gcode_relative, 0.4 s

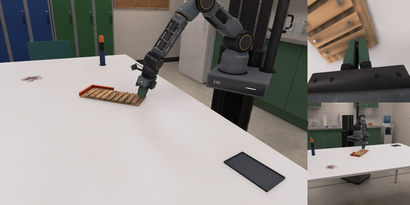R 438 -351 32, -1 -34 -94, -100 3 0, 6. Base. Camera 1357 214 469, -80 -43 -41, -49 87 3

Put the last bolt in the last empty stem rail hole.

G91 G1 X0.7 Y1.1 Z-2.7 A0.0 B0.0 C0.0 S0.0
